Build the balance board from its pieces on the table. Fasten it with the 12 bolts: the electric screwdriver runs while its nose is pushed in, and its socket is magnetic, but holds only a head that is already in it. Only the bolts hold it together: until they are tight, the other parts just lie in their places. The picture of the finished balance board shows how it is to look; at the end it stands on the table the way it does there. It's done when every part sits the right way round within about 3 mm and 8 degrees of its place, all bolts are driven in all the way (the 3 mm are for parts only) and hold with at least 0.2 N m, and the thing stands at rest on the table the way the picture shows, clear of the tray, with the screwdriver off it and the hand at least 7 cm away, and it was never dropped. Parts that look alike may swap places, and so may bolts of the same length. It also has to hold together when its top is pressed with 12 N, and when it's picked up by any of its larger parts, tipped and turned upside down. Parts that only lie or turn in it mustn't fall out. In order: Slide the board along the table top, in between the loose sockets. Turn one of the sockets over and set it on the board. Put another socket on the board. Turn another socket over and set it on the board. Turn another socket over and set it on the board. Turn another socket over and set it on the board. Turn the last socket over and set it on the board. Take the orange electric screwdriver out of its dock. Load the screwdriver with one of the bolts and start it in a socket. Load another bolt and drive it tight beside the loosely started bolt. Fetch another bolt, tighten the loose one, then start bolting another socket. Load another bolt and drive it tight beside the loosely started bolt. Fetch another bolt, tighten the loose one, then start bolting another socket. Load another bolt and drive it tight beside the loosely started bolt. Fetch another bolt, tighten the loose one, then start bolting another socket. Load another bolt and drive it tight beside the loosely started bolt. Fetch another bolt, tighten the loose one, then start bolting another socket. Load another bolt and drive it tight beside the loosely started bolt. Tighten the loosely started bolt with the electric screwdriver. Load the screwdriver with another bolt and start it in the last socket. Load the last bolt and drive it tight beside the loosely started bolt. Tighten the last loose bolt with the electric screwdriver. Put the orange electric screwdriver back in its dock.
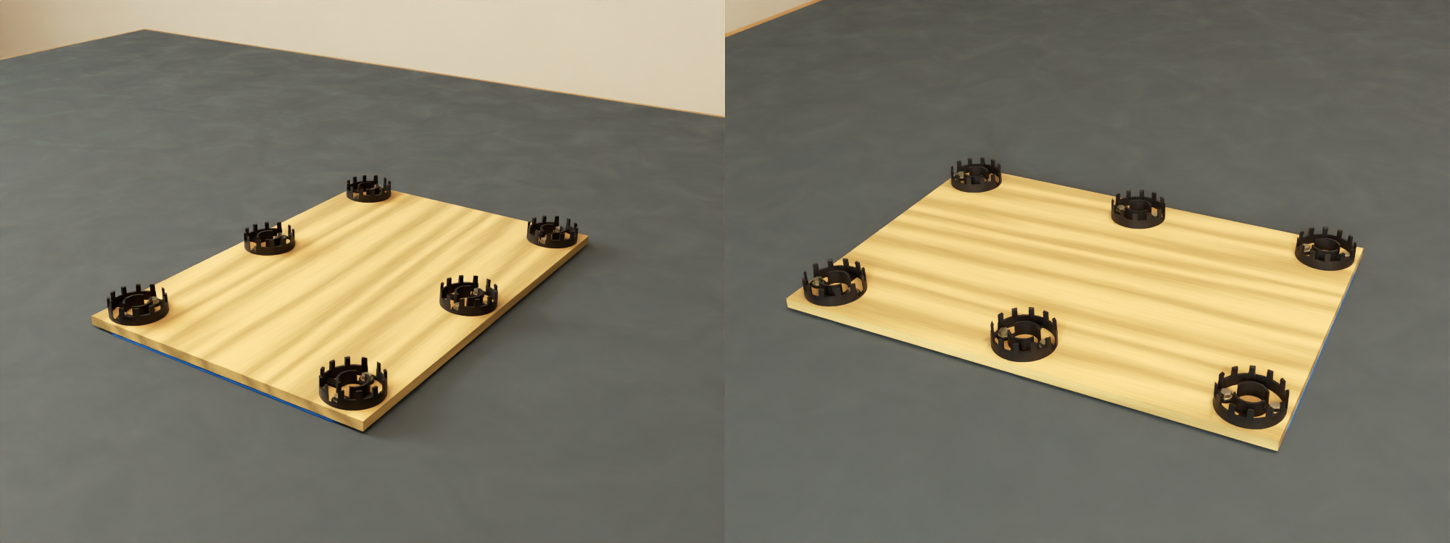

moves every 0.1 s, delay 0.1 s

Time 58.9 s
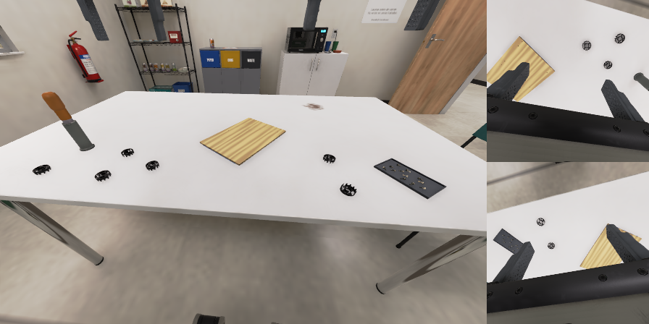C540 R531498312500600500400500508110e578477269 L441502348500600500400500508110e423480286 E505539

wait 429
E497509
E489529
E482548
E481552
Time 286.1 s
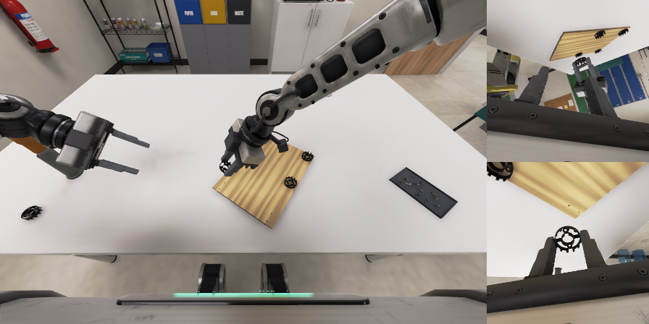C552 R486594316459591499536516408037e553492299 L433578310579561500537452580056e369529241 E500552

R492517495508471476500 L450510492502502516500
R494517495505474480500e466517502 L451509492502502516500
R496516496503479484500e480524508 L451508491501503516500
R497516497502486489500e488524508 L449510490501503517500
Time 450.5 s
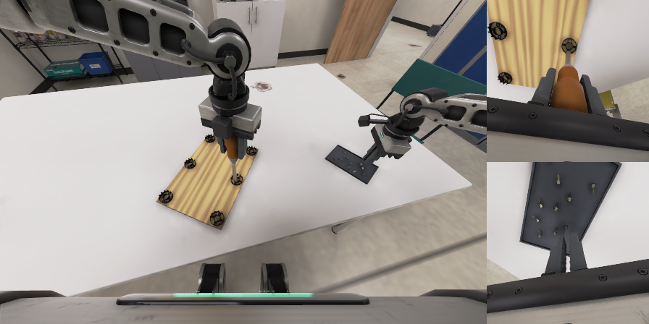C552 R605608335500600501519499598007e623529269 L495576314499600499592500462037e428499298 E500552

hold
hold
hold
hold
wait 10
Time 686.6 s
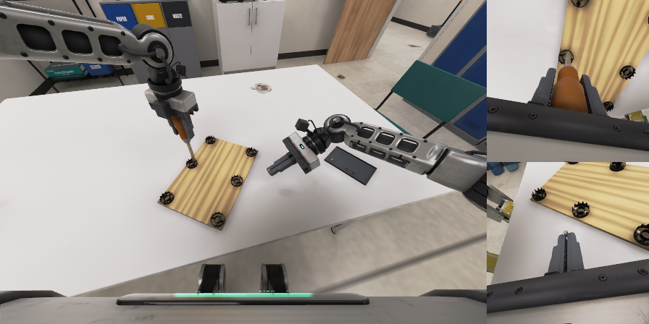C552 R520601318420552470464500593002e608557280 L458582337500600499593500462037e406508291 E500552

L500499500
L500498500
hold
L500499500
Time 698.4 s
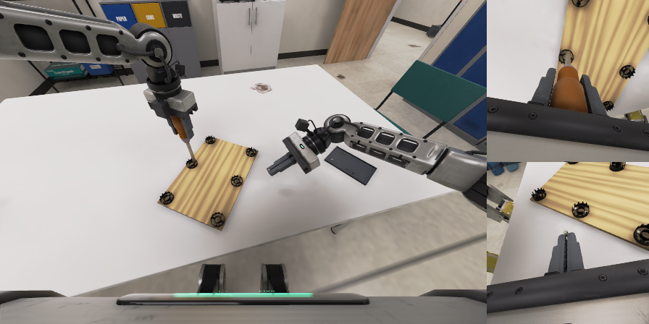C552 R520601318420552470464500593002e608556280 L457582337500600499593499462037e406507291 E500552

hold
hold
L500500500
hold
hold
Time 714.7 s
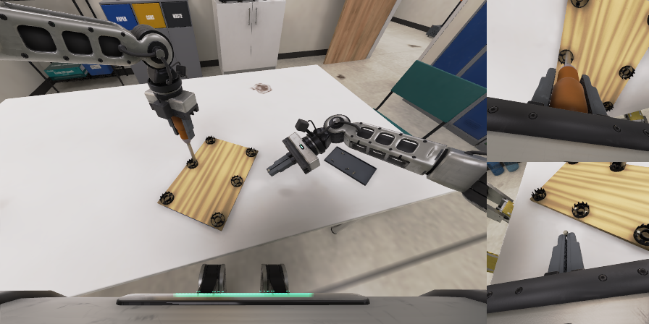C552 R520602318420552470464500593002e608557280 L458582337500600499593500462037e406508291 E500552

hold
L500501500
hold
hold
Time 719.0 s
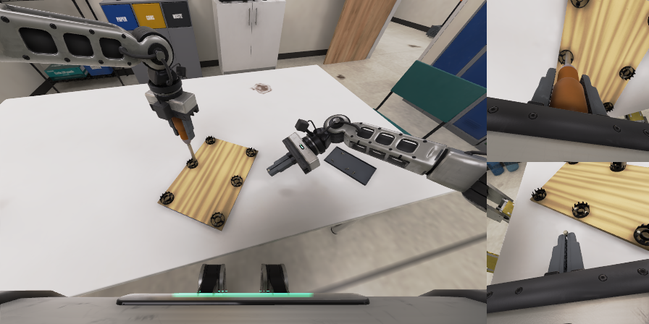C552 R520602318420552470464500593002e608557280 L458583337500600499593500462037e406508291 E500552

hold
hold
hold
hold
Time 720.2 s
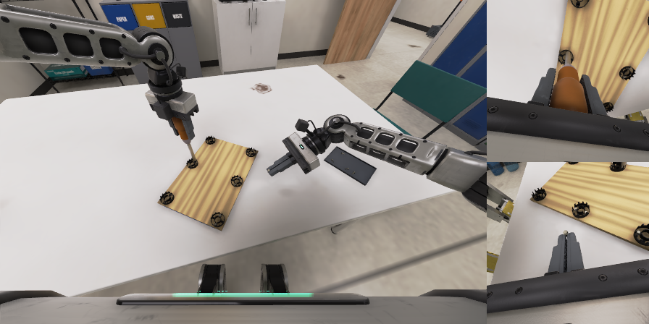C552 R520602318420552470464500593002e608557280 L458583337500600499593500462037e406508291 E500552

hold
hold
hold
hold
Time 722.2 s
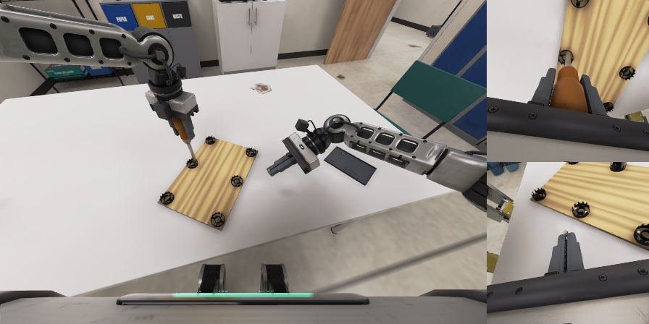C552 R520602318420552470464500593002e608557280 L458583337500600499593500462037e406508291 E500552

L500502500
L500500500
L500498500500500500500
L500498500
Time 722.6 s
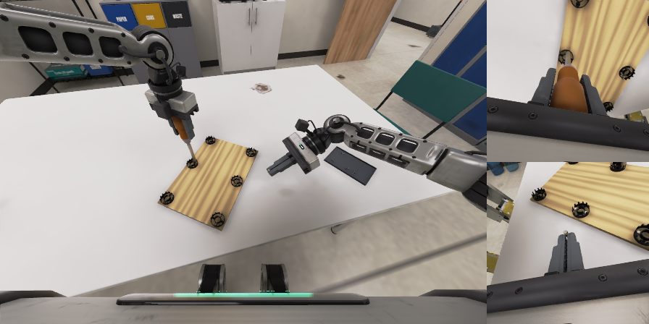C552 R520602318420552470464500593002e608557280 L458582337500600499593500462037e406508291 E500552

L500496500
L500493500
L500491499
L499492496
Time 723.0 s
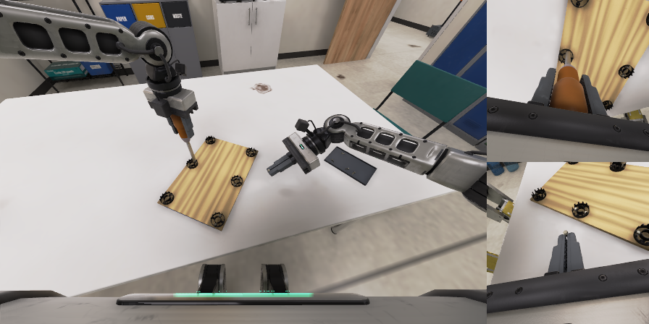C552 R520602318420552470464500593002e608557280 L458580337500600499593499462037e406508291 E500552

L498494496
L499496498
L500498499
hold
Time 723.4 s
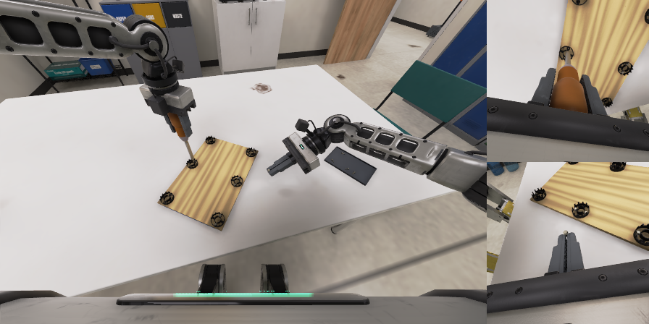C552 R520602318420552470464500593002e608557280 L457578336500600499593499462037e405506289 E500552

hold
hold
L500499500
hold
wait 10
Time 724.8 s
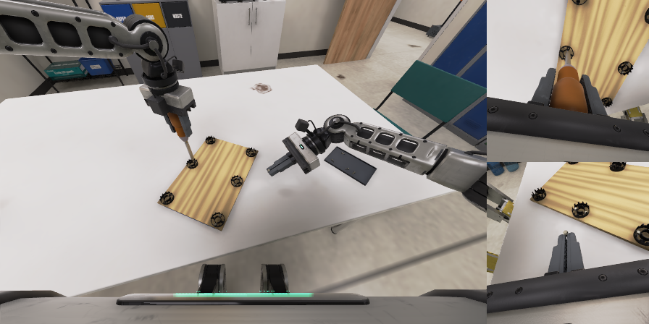C552 R520602318420552470464500593002e608557280 L457578336500600499593499462037e405506289 E500552

hold
hold
hold
hold
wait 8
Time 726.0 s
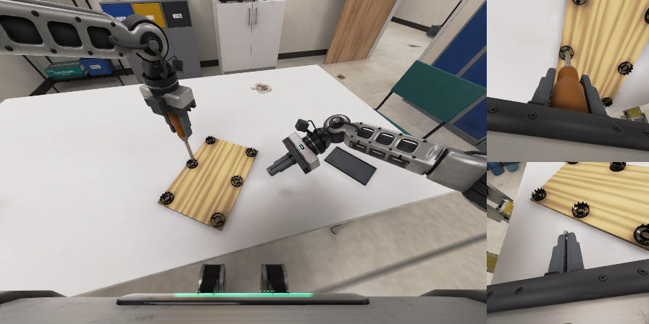C552 R520602318420552470464500593002e608557280 L457578336500600499593499462037e405506289 E500552

hold
hold
hold
hold
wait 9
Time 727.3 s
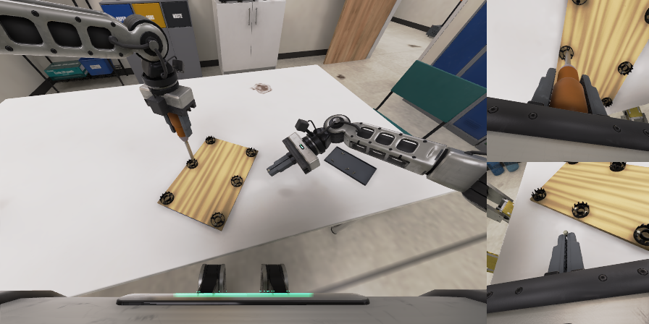C552 R520602318420552470464500593002e608557280 L457578336500600499593499462037e405506289 E500552

hold
hold
hold
hold
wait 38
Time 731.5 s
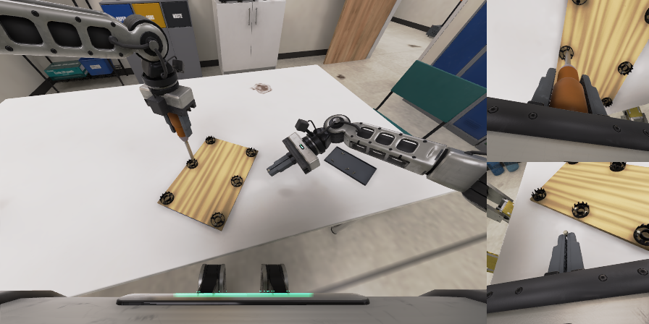C552 R520602318420552470464500593002e608557280 L457578336500600499593499462037e405506289 E500552

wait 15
L499498499
L498497496
L497496493
L497497491e496495494
L497499490
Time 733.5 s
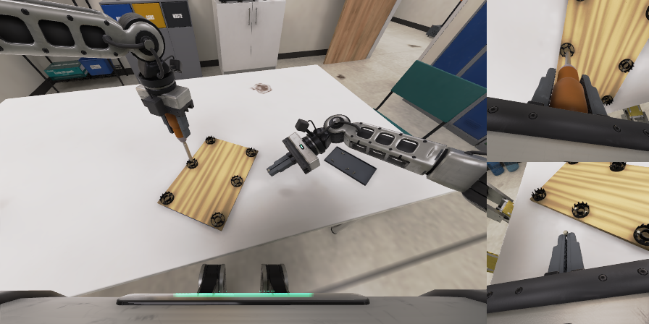C552 R520602318420552470464500593002e608557280 L456577333500600499593500462037e403505287 E500552

L496500490
L496500491
L498500495
L500500498
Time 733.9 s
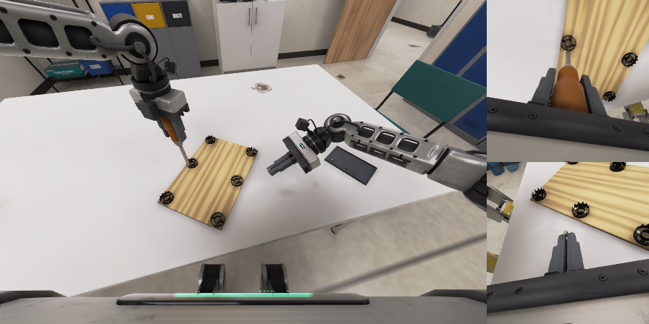C552 R520601318420552470464500593002e609556280 L455577329500600499593500462037e401504286 E500552

L500500499
L499500500
L499500500
hold
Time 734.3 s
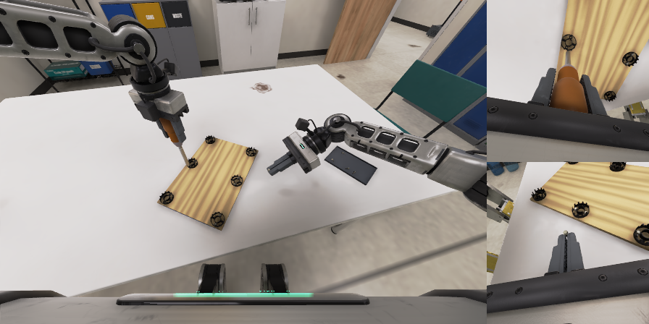C552 R520601318420552470464500593002e609556280 L454577329500600499593500462037e401505285 E500552

hold
hold
hold
hold
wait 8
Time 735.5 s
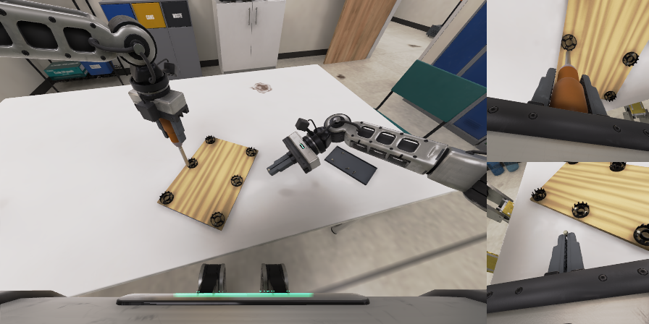C552 R520601318420552470464500593002e608556280 L454578329500600499593500462037e400505285 E500552

hold
hold
hold
hold
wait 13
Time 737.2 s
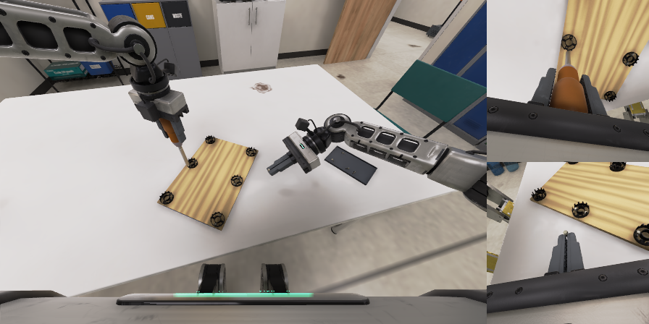C552 R520601318420552470464500593002e608556280 L454578329500600499593499462037e400505285 E500552

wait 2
L500499501
L500499502
L499500503
L499502504
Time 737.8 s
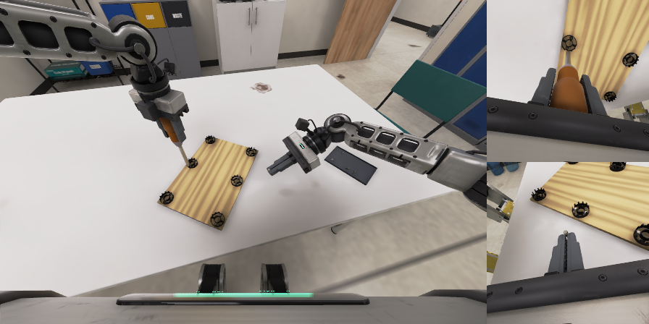C552 R520601318420552470464500593002e608556280 L454578330500600499593499462037e401505286 E500552

L499504504
L500504503
L500504501
L500503500
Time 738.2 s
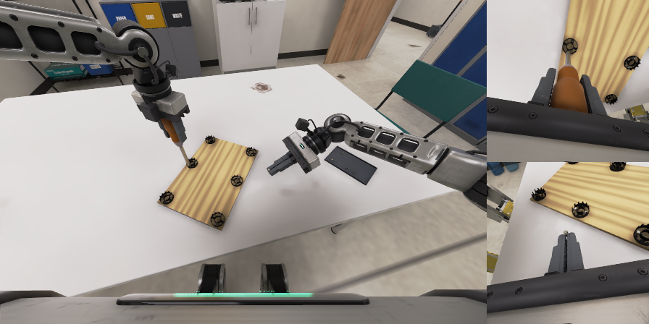C552 R520601318420552470464500593002e608556280 L454579331500600499593499462037e401506286 E500552

L500502499
L500501499
L500501499
L500501500
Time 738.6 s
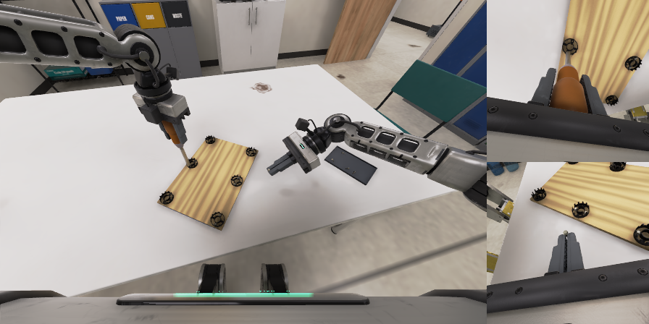C552 R520601318420552470464500593002e608556280 L454581331500600499593499462037e401506286 E500552

hold
hold
L500501500
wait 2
L500502501
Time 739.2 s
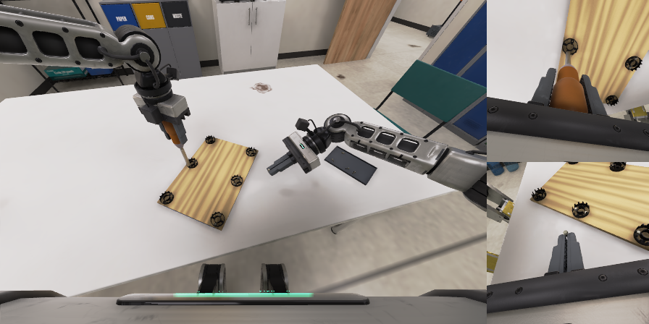C552 R520601318420552470464500593002e608556280 L454581331500600499593499462037e401506287 E500552

hold
L500502500
hold
hold
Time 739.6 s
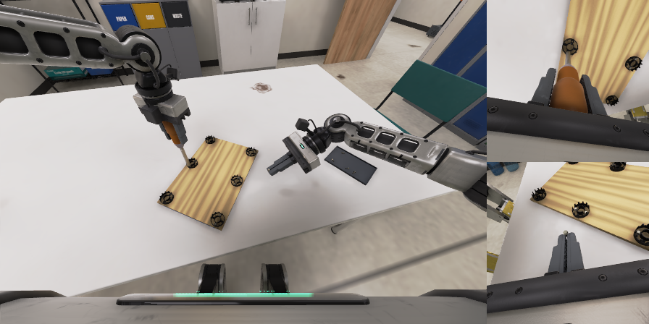C552 R520601318420552470464500593002e608556280 L454581331500600499593500462037e401507287 E500552

hold
hold
hold
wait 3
L500500500
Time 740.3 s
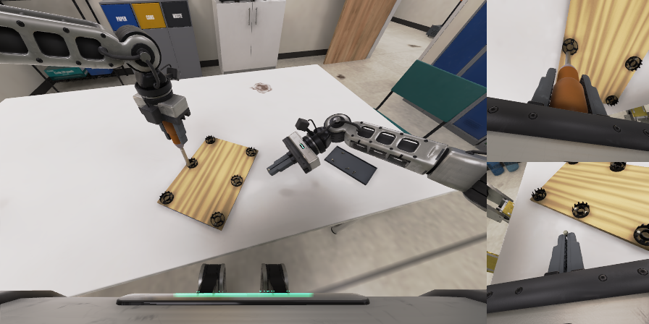C552 R520601318420552470464500593002e608556280 L454581331500600499593500462037e401506287 E500552

L500499499
hold
L500500500
L500500501
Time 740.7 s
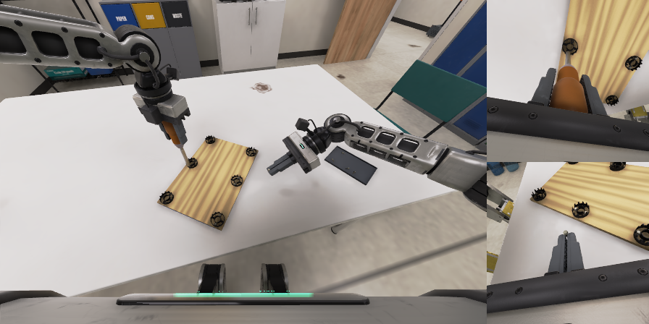C552 R520601318420552470464500593002e608556280 L454581331500600499593500462037e401506287 E500552

hold
hold
L499501500
hold
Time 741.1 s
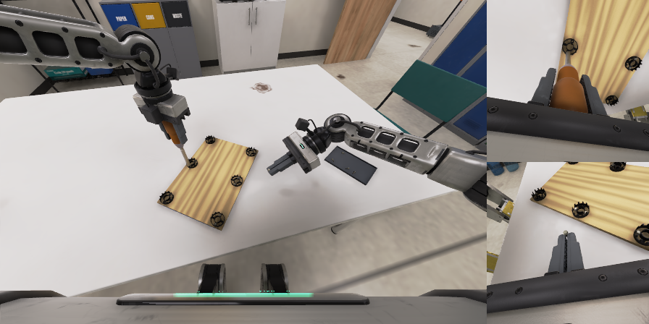C552 R520601318420552470464500593002e608556280 L454581331500600499593499462037e401506287 E500552

hold
L500502501
hold
hold
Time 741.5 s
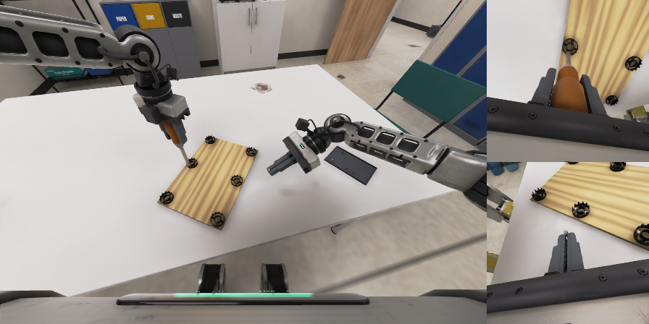C552 R520601318420552470464500593002e608556280 L454581331500600499593499462037e401507287 E500552

hold
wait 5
L500501500
L500500500
L500499500
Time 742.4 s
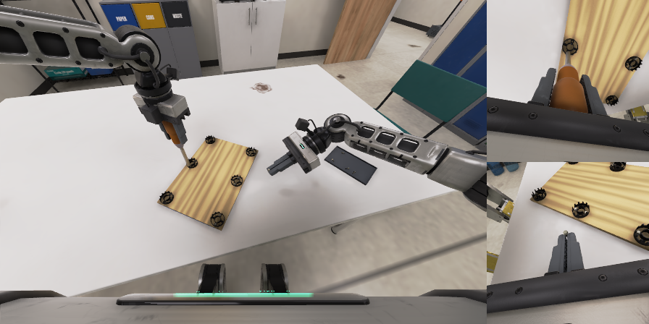C552 R520601318420552470464500593002e608556280 L454581331500600499593499462037e401507287 E500552

hold
hold
hold
L500500500
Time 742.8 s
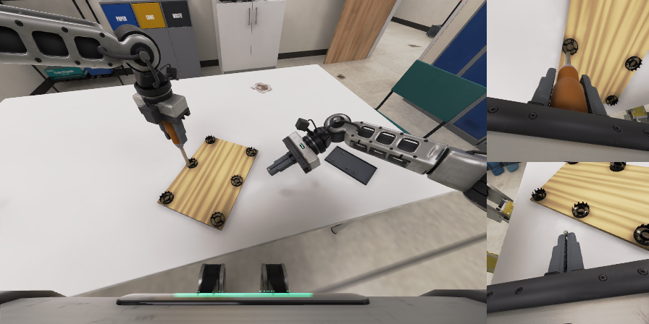C552 R520601318420552470464500593002e608556280 L454581331500600499593499462037e401506287 E500552

hold
hold
hold
L500500500
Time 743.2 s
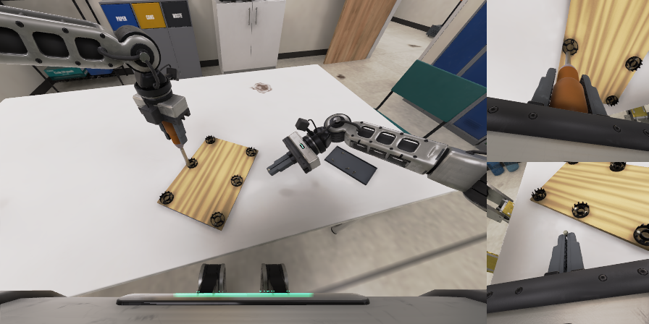C552 R520601318420552470464500593002e608556280 L454581331500600499593500462037e401507287 E500552

L501501500
hold
hold
hold
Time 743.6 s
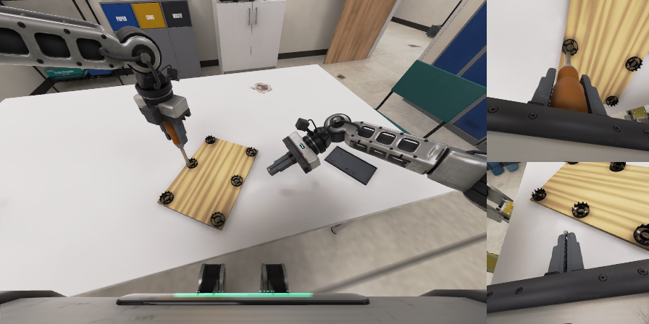C552 R520601318420552470464500593002e608556280 L454581331500600499593500462037e401507287 E500552

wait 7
L500500499
hold
L500500498
L500500498
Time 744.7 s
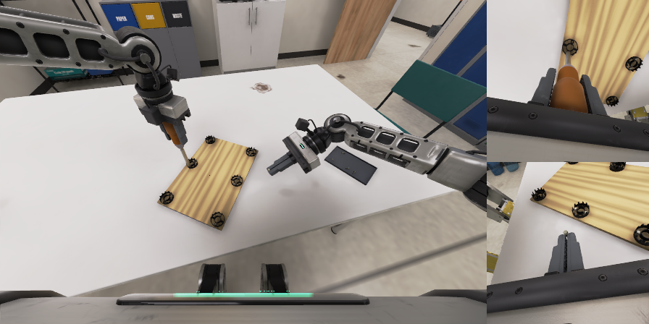C552 R520601318420552470464500593002e608556280 L454581331500600500593500462037e401507287 E500552

L500500498
L500500498
L500500498
L501500498
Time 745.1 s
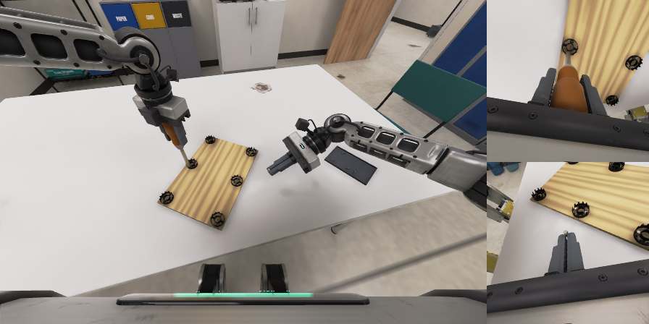C552 R520601318420552470464500593002e608556280 L454581330500600500593500462037e401507286 E500552

L501500498
hold
L500499498
L501498498
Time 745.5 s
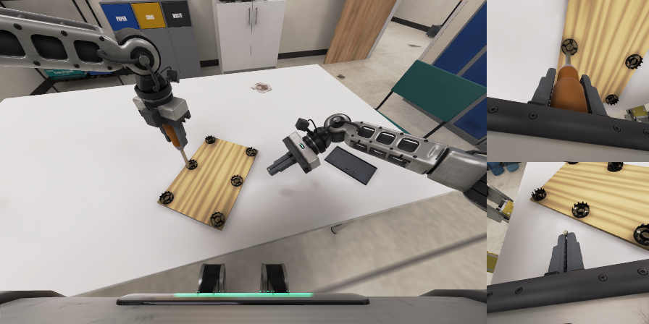C552 R520601318420552470464500593002e608556280 L454582329500600499593500462037e401507286 E500552

hold
hold
L500500500
hold
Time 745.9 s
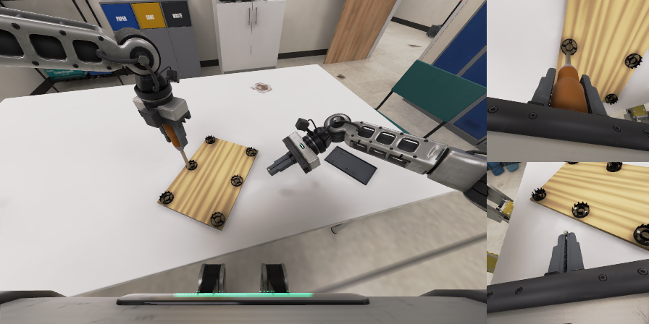C552 R520601318420552470464500593002e608556280 L455581329500600499593500462037e401507286 E500552

L500500500
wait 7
L500500500
hold
L500500500
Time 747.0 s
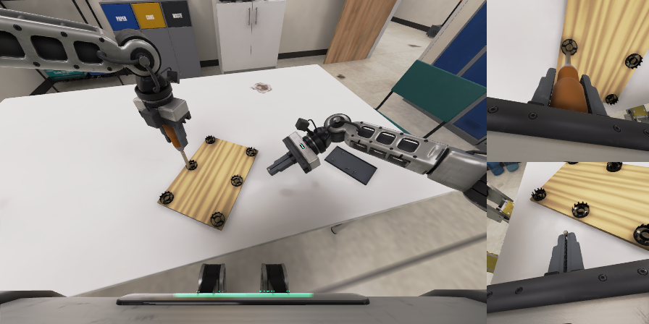C552 R520601318420552470464500593002e608556280 L455582329500600499593499462037e401507286 E500552

L500500500
L501500499
L501500499
L501500500
L500500501
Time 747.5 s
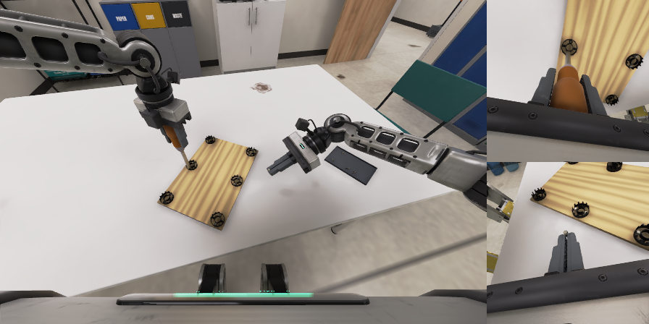C552 R520601318420552470464500593002e608556280 L455582329500600500593500462037e401507286 E500552

L499500501
hold
L499501499
hold
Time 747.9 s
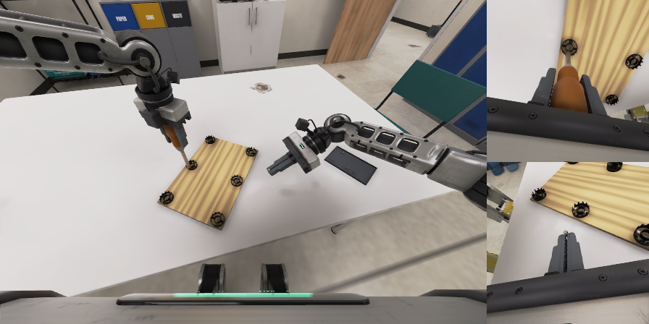C552 R520601318420552470464500593002e608556280 L454582329500600499593499462037e400507286 E500552

L501500499
hold
L501501500
L500501500
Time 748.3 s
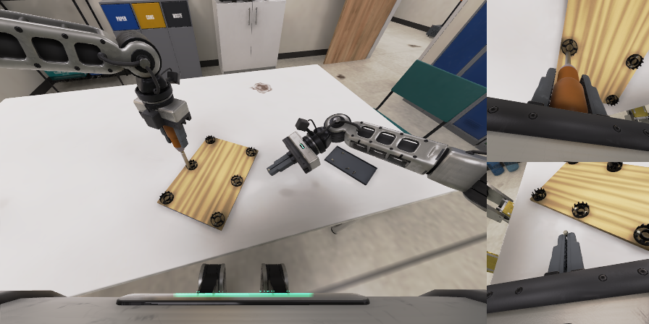C552 R520601318420552470464500593002e608556280 L455582329500600500593500462037e401507286 E500552

hold
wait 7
L500503500
L500504500
L500505500
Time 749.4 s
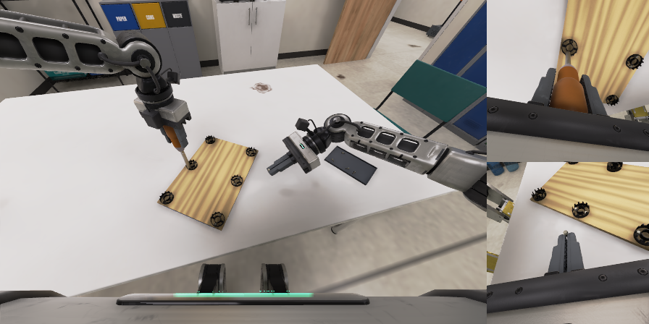C552 R520601318420552470464500593002e608556280 L455583329500600499593500462037e401507286 E500552

L500505500
hold
L500504500
hold
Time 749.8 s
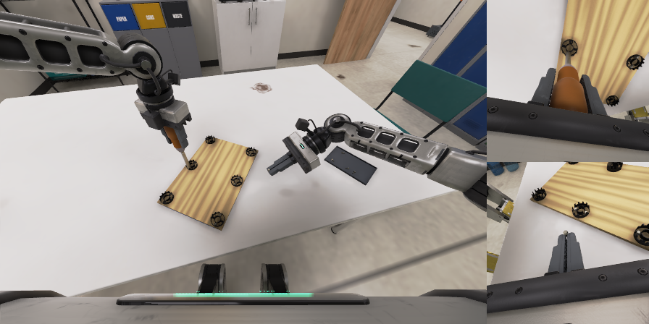C552 R520601318420552470464500593002e608557280 L455583329500600499593500462037e401507287 E500552

L500504500
hold
hold
L500501499
